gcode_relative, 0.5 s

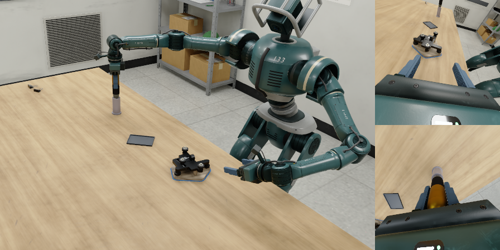R 502 -584 155, -1 0 -100, -50 -86 1, 34. L 462 215 123, 0 -93 -37, -100 0 0, 80. Base. Camera 1401 1041 948, -57 -67 -48, -78 62 6

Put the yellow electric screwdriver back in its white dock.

T1 G91 G1 X0.0 Y0.4 Z-2.8 A0.0 B0.0 C0.0 S1.1
